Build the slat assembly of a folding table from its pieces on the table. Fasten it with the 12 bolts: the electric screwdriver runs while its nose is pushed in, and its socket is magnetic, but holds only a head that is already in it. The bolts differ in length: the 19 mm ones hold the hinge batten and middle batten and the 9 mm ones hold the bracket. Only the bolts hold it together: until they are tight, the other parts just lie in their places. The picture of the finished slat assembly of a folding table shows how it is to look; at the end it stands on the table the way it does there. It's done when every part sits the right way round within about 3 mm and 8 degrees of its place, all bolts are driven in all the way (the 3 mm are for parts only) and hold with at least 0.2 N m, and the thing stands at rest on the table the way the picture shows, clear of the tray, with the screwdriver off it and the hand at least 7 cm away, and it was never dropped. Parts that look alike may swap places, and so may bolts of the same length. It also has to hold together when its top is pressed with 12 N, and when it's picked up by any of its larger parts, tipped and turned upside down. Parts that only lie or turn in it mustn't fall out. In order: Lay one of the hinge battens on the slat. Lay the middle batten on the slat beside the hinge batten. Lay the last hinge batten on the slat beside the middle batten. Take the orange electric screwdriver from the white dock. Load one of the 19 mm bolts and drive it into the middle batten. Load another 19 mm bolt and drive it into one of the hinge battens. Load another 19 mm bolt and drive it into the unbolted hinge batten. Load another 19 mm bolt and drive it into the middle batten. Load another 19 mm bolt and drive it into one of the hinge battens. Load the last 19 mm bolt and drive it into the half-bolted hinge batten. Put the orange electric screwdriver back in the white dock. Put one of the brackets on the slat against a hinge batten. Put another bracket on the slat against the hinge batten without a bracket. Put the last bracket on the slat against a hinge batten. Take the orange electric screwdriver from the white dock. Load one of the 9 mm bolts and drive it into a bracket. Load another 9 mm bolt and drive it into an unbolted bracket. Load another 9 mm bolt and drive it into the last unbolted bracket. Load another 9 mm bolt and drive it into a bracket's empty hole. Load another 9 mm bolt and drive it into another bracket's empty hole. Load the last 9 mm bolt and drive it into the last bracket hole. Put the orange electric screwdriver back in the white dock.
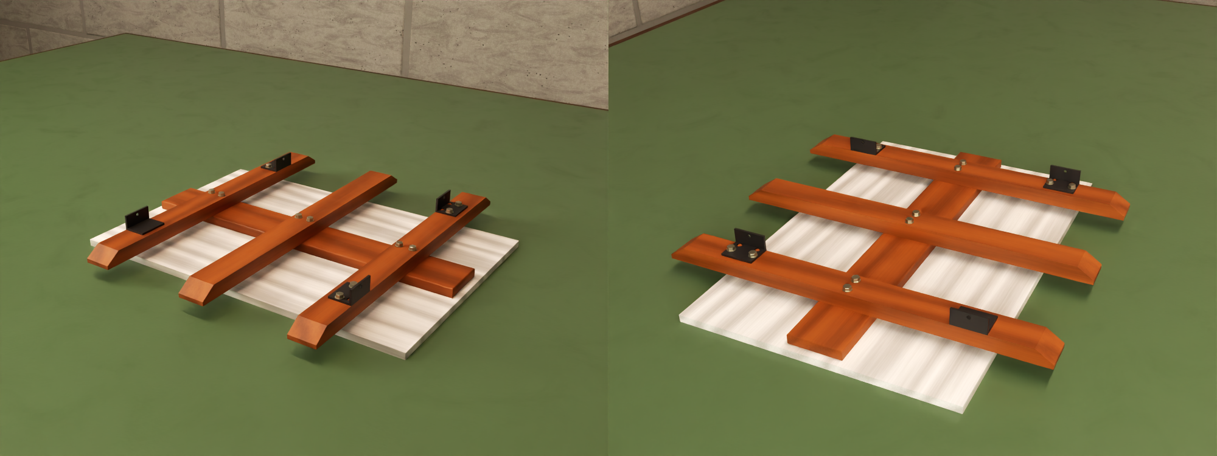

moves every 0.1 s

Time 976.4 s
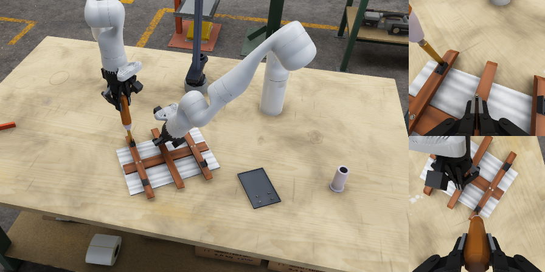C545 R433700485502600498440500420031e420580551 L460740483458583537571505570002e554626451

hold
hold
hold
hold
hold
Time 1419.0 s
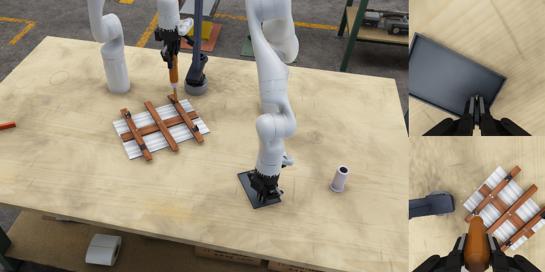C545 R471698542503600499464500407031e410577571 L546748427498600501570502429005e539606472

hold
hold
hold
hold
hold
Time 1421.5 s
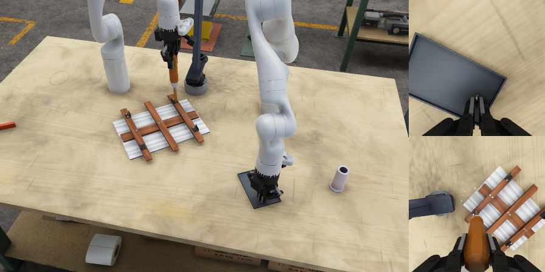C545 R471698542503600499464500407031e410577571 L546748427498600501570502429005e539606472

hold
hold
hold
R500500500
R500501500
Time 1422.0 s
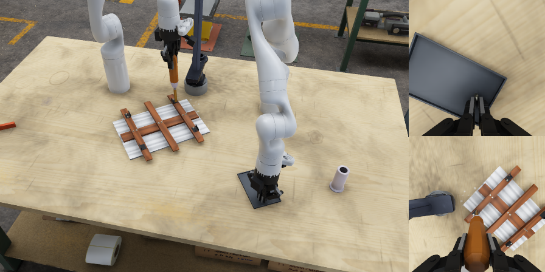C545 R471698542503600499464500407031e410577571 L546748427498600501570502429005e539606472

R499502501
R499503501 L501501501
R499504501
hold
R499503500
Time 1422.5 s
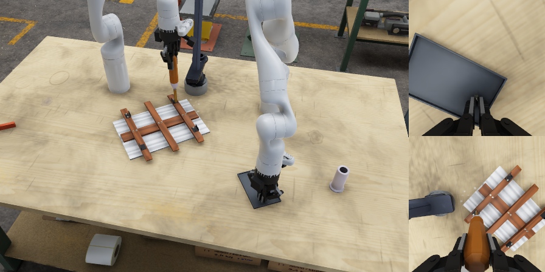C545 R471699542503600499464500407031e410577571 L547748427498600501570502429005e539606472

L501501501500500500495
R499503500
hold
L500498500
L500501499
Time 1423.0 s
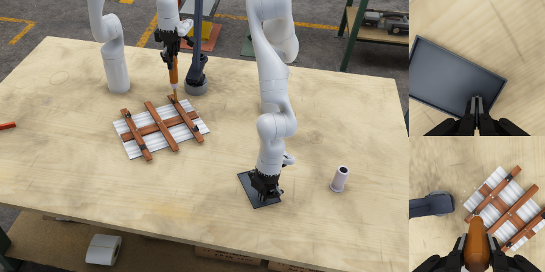C545 R471699542504600499464500407031e410577571 L547748427498600501570502429002e539606472

hold
L500501500
hold
R500503500 L500500500
L500498500
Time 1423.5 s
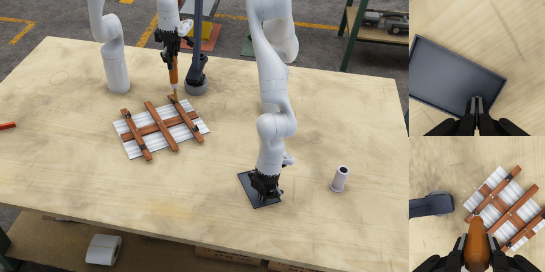C545 R471699542503600499464500407031e410577571 L547748427498600501570502429002e539606472

L500494500500501500500
R499503501 L498487501500503500500
L496482503501506501500
L494479505502512501500e510487512
L492478507502519502500
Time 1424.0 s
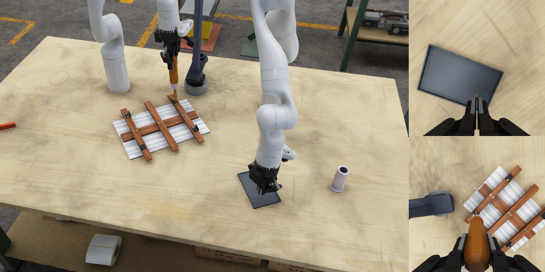C545 R471699542504600499464500407031e410577571 L545739429497600502560504420002e541601477

L489479510502524502500
R499503500 L487482513502526503500
L484484516503527503500
L483487517502528503500
L481489518502528504500
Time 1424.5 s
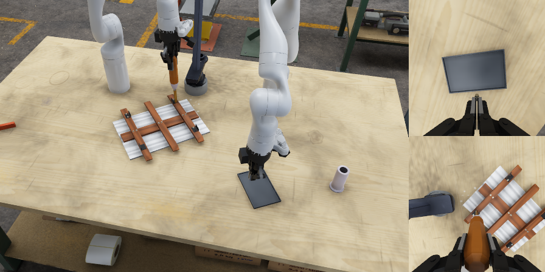C545 R471700542504600499464500407031e410577570 L537730436495600508513509401002e547595483

L481491520502527504500
R499503501 L481491519501527505500
L480492519501527505500
L480492519501527505500
R500503500 L480493520501527505500
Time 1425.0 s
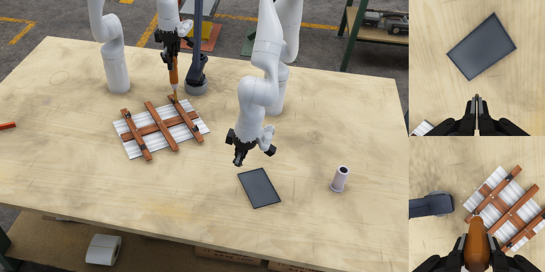C545 R471700542504600499464500407031e410577570 L527726446492599514462510408002e551592487

L481494520501527506500
L481495520501527507500
R499503501 L480495520500527507500
L480496519500527507500
L479496519500527507500
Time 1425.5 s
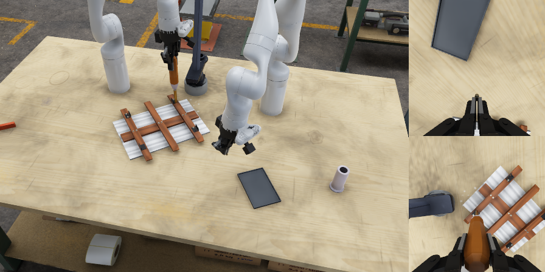C545 R471700542503600499465500406031e411577570 L516724455489598519421503439002e554590489

R499503500 L480497520500527507500
L480497521499527508500
L480497521499526508500
R499503500 L480497520499526508500
L479498520499526509500e507502494
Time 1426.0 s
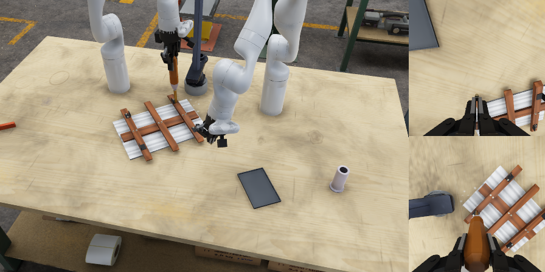C545 R471700542503600499464500407031e411577570 L504722466486596524402489485002e555590489

L480498520499526509500
R499504500 L480498520498526509500
L480498520498526510500
L480499520498526510500
L480499520498526510500
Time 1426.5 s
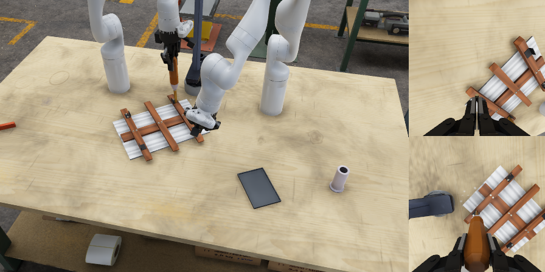C545 R471700542503600499464500407031e411577570 L493721477482594528410473534002e557592485

L480499520497526511500
L480499520497525511500
L480500520497525511500
L480500521497525511500
L480500520497525512500
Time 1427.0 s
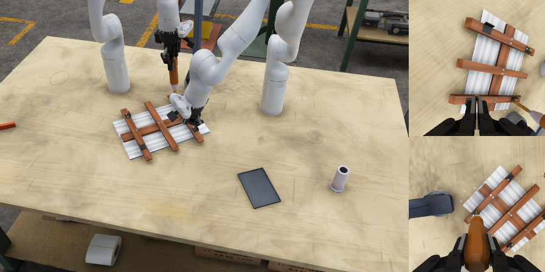C545 R471700542503600499464500407031e411577570 L481721488478592532443461573002e557595480

L480501520497525512500
L479502520496525512500
L479503520496524512500e496515482
L479503520496524513500
L480503519495524513500
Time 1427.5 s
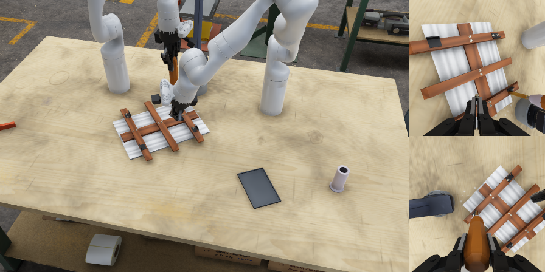C545 R471700542503600499464500407031e411577570 L471722498474589536487459590002e554603471

L480504520495524513500
L480505520495524514500
L480506519495524514500
L481508519495523514500
L482510518495523514500
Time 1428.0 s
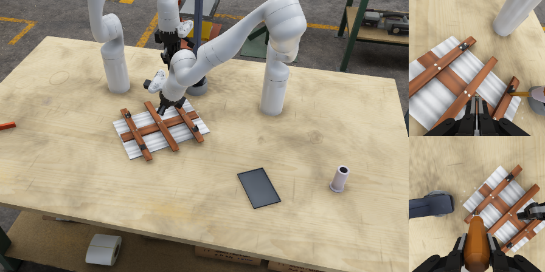C545 R471700542503600499464500407031e411577570 L459725510469586541542473587002e548612462

L484513517495523515500
L485516515494522514500
L488519513495520513500
L491520509496516511500
L495520505497510507500
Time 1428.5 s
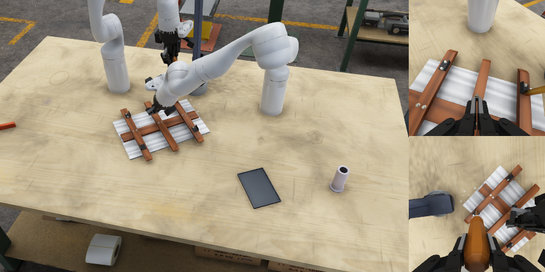C545 R471700542503600499464500407031e411577570 L453734518465582546574494566002e541627453

L497517503498505504500
L499513501499502502500
L501510500
L501506500
L501504500
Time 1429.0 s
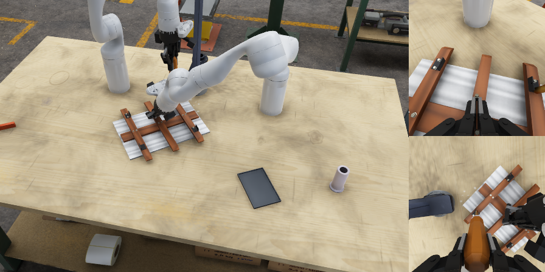C545 R471700542503600499464500407031e411577570 L453740519465581546577497564002e538632451

hold
L500503499
hold
hold
hold
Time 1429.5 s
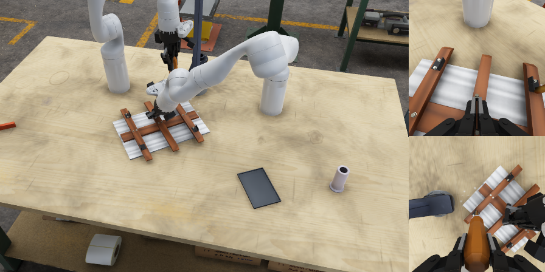C545 R471700542503600499464500407031e411577570 L453740519465581546577497564002e538632451

hold
hold
hold
hold
hold
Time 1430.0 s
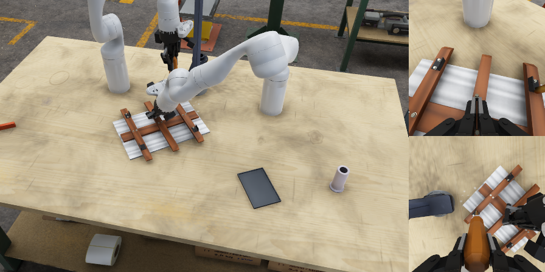C545 R471700542503600499464500407031e411577570 L453740519465581546577497564002e538632451

hold
hold
hold
hold
hold
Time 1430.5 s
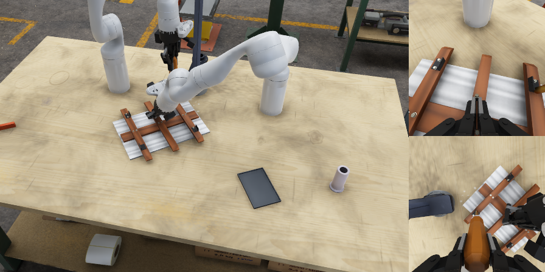C545 R471700542503600499464500407031e411577570 L453740519465581546577497564002e538632451

hold
hold
hold
hold
hold
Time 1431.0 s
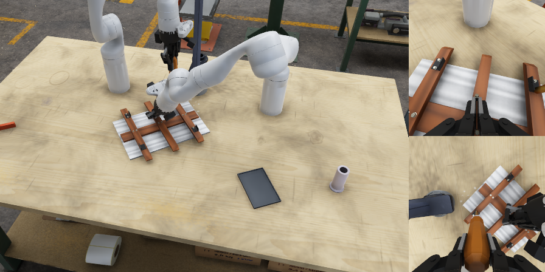C545 R471700542503600499464500407031e411577570 L453740519465581546577497564002e538632451

hold
R499501500
R500498500
R500495500
R500493501
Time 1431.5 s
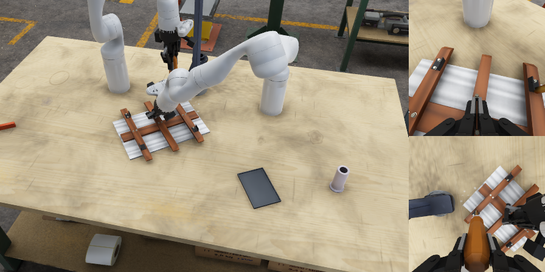C545 R471699542504600499464500407031e410577570 L453740519465581546577497564002e538632451

R499490503
R498491505
R497495507
R497498508
R496501507
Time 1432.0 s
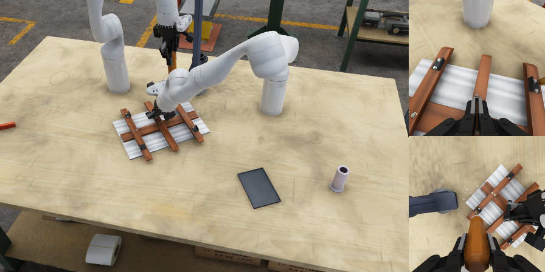C545 R469697545503600499464500407031e408576573 L453740519465581546577497564002e538632451

R497503504
R499503502
R500503501
R500503500
R500503500
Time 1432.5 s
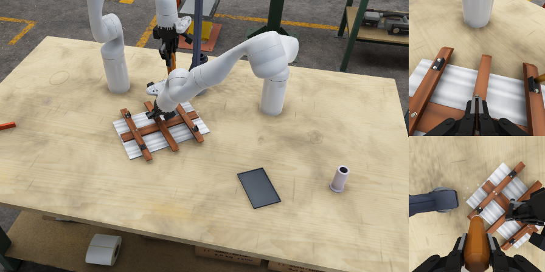C545 R469699546503600499464500407031e408576573 L453740519465581546577497564002e538632451

R499503500
R499503500
R500502500
R500504500
R499504500
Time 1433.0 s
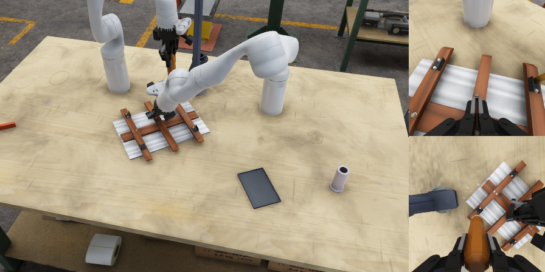C545 R469700546503600499464500407031e408576573 L453740519465581546577497564002e538632451

R499504501
R499504501
hold
R499504500
hold
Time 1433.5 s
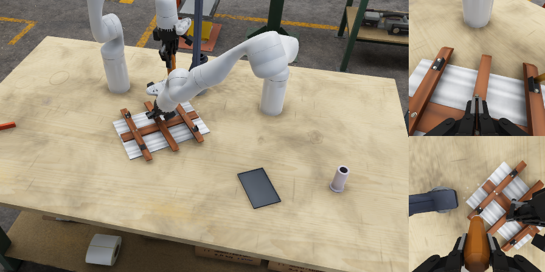C545 R469700546503600499464500407031e408576573 L453740519465581546577497564002e538632451

hold
hold
hold
hold
hold
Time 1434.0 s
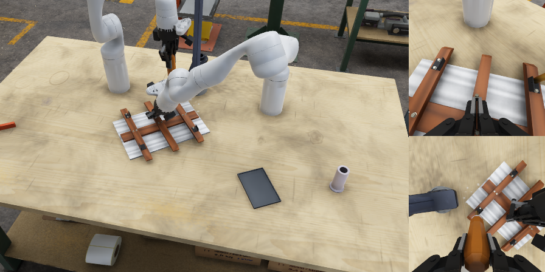C545 R469700546503600499464500407031e409576572 L453740519465581546577497564002e538632451

hold
hold
hold
hold
hold
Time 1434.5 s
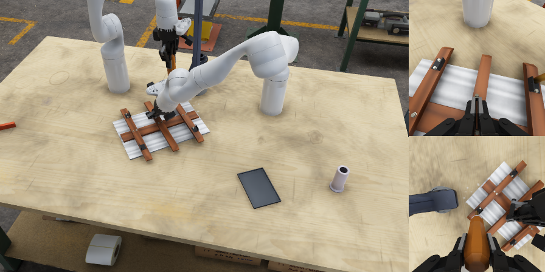C545 R469700546503600499464500407031e409576572 L453740519465581546577497564002e538632451

hold
hold
hold
hold
hold
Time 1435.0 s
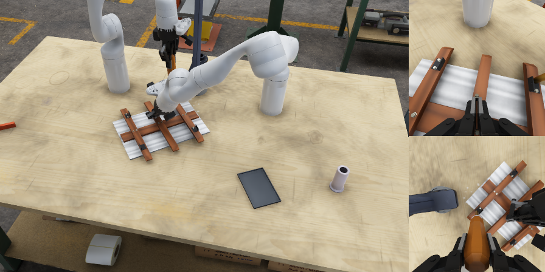C545 R469700546503600499464500407031e409576572 L453740519465581546577497564002e538632451

hold
hold
hold
hold
hold
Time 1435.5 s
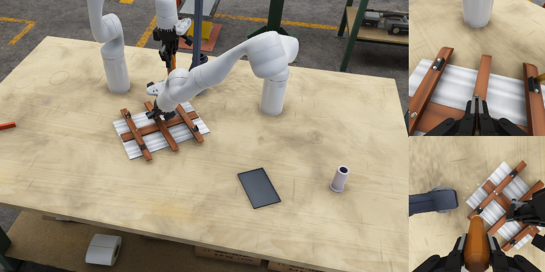C545 R469700546503600499464500407031e409576572 L453740519465581546577497564002e538632451

hold
hold
hold
hold
hold
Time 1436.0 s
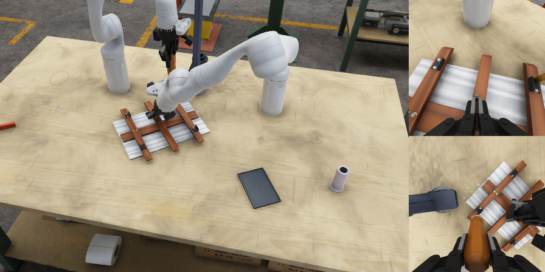C545 R469700546503600499464500407031e409576572 L453740519465581546577497564002e538632451

hold
hold
hold
hold
hold
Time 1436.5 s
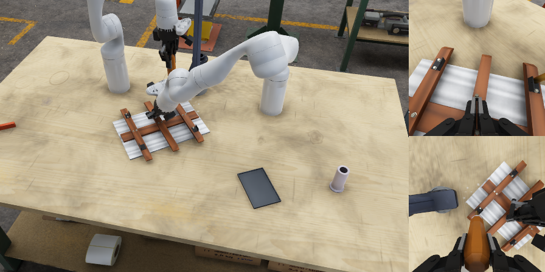C545 R469700546503600499464500407031e409576572 L453740519465581546577497564002e538632451

hold
hold
hold
hold
hold
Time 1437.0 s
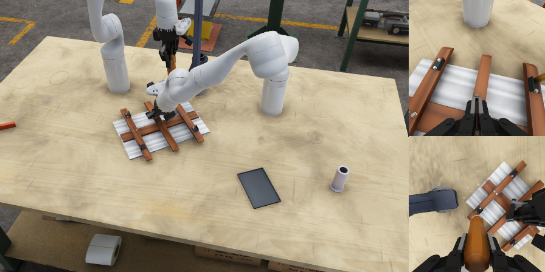C545 R469700546503600499464500407031e409576572 L453740519465581546577497564002e538632451

hold
hold
hold
hold
hold
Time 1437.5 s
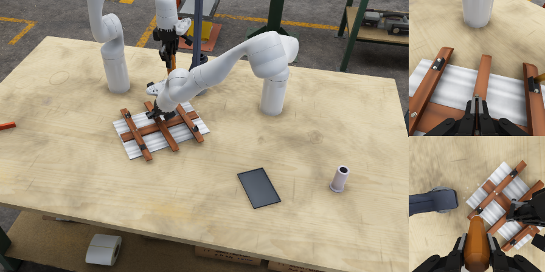C545 R469700546503600499464500407031e409576572 L453740518465581546577497564002e538632451

hold
hold
hold
hold
hold
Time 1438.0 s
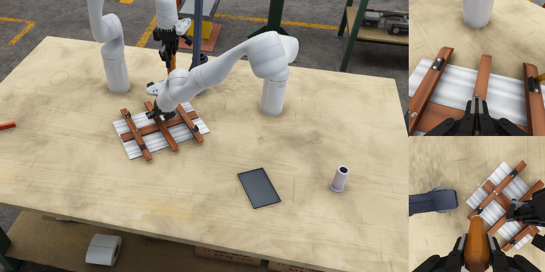C545 R469700546503600499464500407031e409576572 L453740518465581546577497564002e538632451

hold
hold
hold
hold
hold
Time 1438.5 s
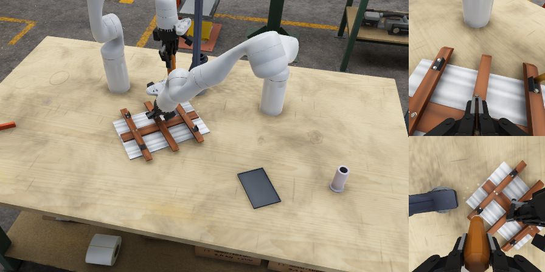C545 R469700546503600499464500407031e409576572 L453740518465581546577497564002e538632451

hold
hold
hold
hold
hold
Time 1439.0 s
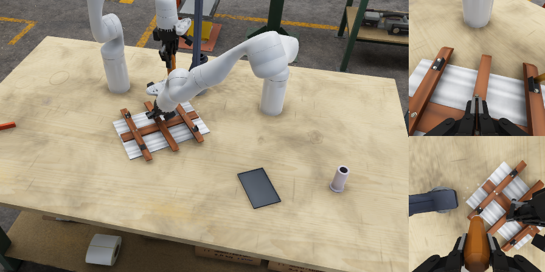C545 R469700546503600499464500407031e409576572 L453740518465581546577497564002e538632451

hold
hold
hold
hold
hold
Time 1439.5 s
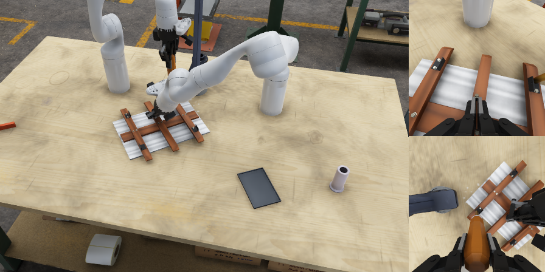C545 R469700546503600499464500407031e409576572 L453740518465581546577497564002e538632451

hold
hold
hold
hold
R499503501
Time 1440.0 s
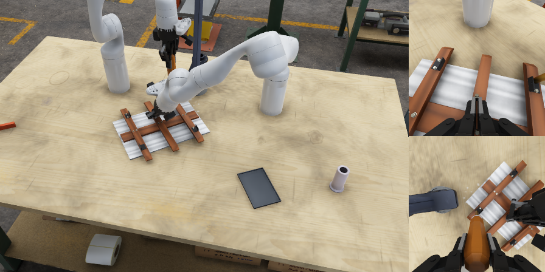C545 R469700546503600499464500407031e409576572 L453740518465581546577497564002e538632451

R499501501
R499499501
R499495500
R498488500
R493479499500501498500
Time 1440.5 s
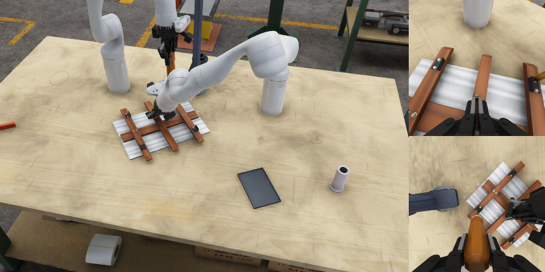C545 R468697546504600499464500407031e407576574 L453740518465581546577497564002e538632451

R486473497499502497500 L501502500
R475470494499503494500e465505539 L500501500
R468470489498504492500 L501498499
R464472484498504491500 L501490498500499499500
R465475478498505492500 L503482495499497500500
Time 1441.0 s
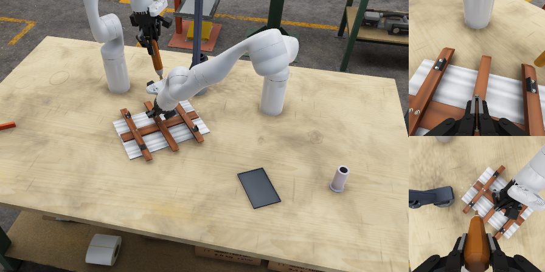C545 R453682540517598495458503409031e390580596 L453737518464582546576497565002e539631452

R467478472499505491500 L509476489499495500500
R470480467499505491500 L515474482499493500500
R474483462498504492500 L521475473498490501500
R477486459498504492500 L526480470498489501500
R481489456499505491500 L529486466498488501500
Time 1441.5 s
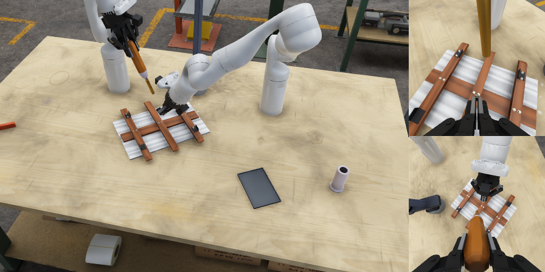C545 R438673521533594491452509413031e388581601 L463725505457583536564500577002e557617457

R485491454499505491500 L530491465499489501500
R490494453499505492500 L530494464498489502500
R494496453499504491500 L531496464498488501500
R500498453499504491500 L531497464499488501500
R505500453499504490500 L531497463499488502500
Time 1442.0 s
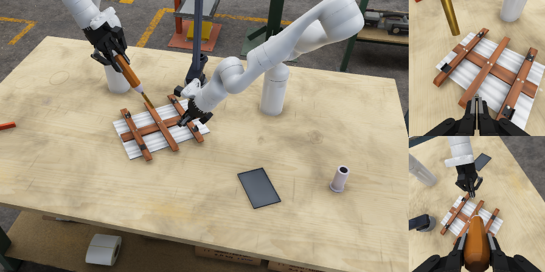C545 R435670499546588488448516416031e402577582 L478722488449583524547504588002e582611462

R512504454499505490500 L531498462499488503500
R518507455499505490500 L531498462499488503500
R526511459500504490500 L531498462499489502500
R532513464500504489500 L529498463499489502500
R538515472500504489500 L526498465500489503500
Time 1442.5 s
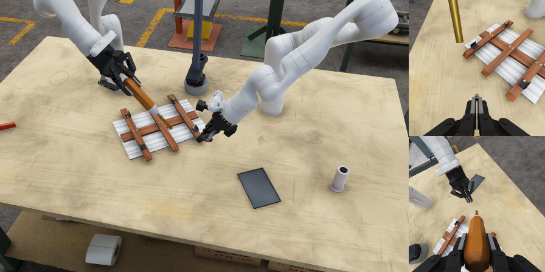C545 R447676474562577483445526420031e416579556 L497721465440580509525508597002e606613469

R540516479500504490500e517508472 L523497469500490503500
R538517485500503492500 L516497477500493502500
R533517491500502494500 L509499486500496501500
R525515495500501496500 L504500494
R517511498 L502500498499499500500
